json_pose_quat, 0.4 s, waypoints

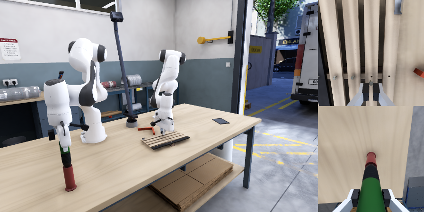R 526 -661 970, -1 0 -100, 99 -12 -1, 37. L 412 5 816, -3 -17 -98, -99 13 0, 6. Camera 1359 -818 1316, -74 63 -23, 65 76 -3
{"right": {"position": [0.526, -0.661, 0.970], "rotation": [0.003, -0.749, -0.662, 0.005], "gripper": 0.037}, "left": {"position": [0.412, 0.005, 0.816], "rotation": [0.067, 0.656, -0.750, 0.056], "gripper": 0.006}}

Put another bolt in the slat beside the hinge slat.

{"right": {"rotation": [-0.002, -0.750, -0.662, 0.002], "gripper": 0.000}, "left": {"position": [0.412, 0.006, 0.809], "gripper": 0.000}}
